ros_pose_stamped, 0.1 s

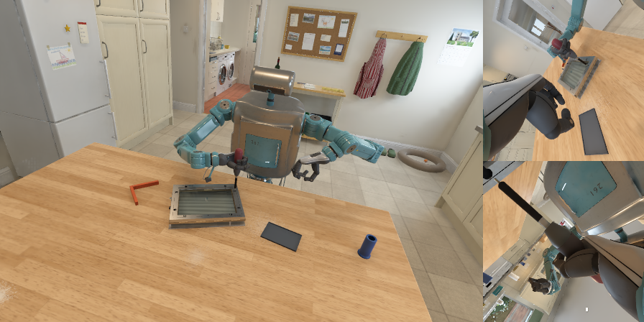R 489 -2 970, 25 97 3, -97 25 7, 0, tips 35 63 103, 20 36 69, 5 35 69. L 525 221 972, 26 -10 -96, -14 98 -14, 4, tips 18 -33 106, 18 -61 108, 7 -43 74. Base. Camera 1406 153 1501, -86 -18 -48, -26 96 10
right_pose: {position: {x: 0.4894, y: -0.0022, z: 0.9700}, orientation: {x: -0.406, y: 0.568, z: 0.459, w: 0.550}}
right_gripper: {position: 0.0000}
right_thumb: {thumb_x: 0.0351, thumb_y: 0.0625, thumb_z: 0.1032}
right_index: {index_x: 0.0198, index_y: 0.0362, index_z: 0.0694}
right_middle: {middle_x: 0.0055, middle_y: 0.0352, middle_z: 0.0686}
left_pose: {position: {x: 0.5251, y: 0.2213, z: 0.9718}, orientation: {x: -0.078, y: 0.987, z: -0.062, w: 0.129}}
left_gripper: {position: 0.0042}
left_thumb: {thumb_x: 0.0178, thumb_y: -0.0330, thumb_z: 0.1059}
left_index: {index_x: 0.0182, index_y: -0.0609, index_z: 0.1077}
left_middle: {middle_x: 0.0066, middle_y: -0.0435, middle_z: 0.0742}
base: {forward: 0.0000, left: 0.0000, turn_left: 0.000}

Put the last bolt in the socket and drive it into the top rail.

right_pose: {position: {x: 0.4894, y: -0.0023, z: 0.9705}, orientation: {x: -0.407, y: 0.570, z: 0.457, w: 0.548}}
right_thumb: {thumb_x: 0.0342, thumb_y: 0.0655, thumb_z: 0.1023}
right_index: {index_x: 0.0215, index_y: 0.0462, index_z: 0.0564}
right_middle: {middle_x: 0.0054, middle_y: 0.0442, middle_z: 0.0587}
left_pose: {position: {x: 0.5236, y: 0.2433, z: 0.9772}, orientation: {x: -0.122, y: 0.989, z: -0.031, w: 0.074}}
left_gripper: {position: 0.0043}
left_thumb: {thumb_x: 0.0178, thumb_y: -0.0328, thumb_z: 0.1060}
left_index: {index_x: 0.0181, index_y: -0.0609, index_z: 0.1076}
left_middle: {middle_x: 0.0066, middle_y: -0.0435, middle_z: 0.0744}
